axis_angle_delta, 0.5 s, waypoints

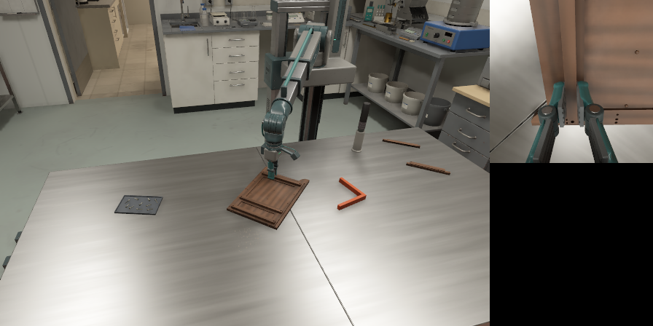R 613 -374 27, -2 2 -100, 72 -69 -3, 11. Base. Camera 1615 -740 773, -81 20 -55, 24 97 0

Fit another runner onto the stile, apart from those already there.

position: 0.0 0.1 -0.2; rotation: -0.75 0.66 0.02 0.1; gripper: 0.1
base: 0.0 0.1 0.0
